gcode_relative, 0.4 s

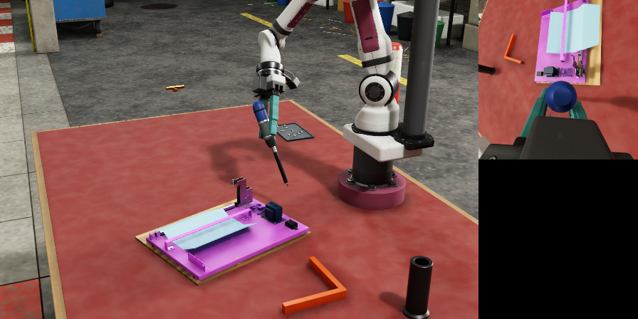R 261 -69 947, 26 54 -80, 28 -83 -47, 29. Camera 795 1218 1456, -31 -87 -38, -94 34 -2

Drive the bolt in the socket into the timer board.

G91 G1 X23.9 Y39.1 Z9.8 A-10.5 B-7.8 C24.7 S0.2
